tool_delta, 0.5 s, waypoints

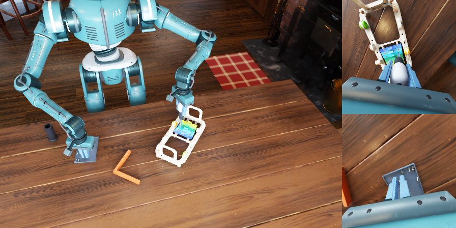R -372 1043 727, 0 100 0, -100 0 10, 7. L 71 914 900, 0 100 0, -55 0 84, 34. Base. Camera 1074, 2 72 69, 100 -2 0

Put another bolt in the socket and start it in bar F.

R494498507500500503502 L500500506499500500466 B500501500
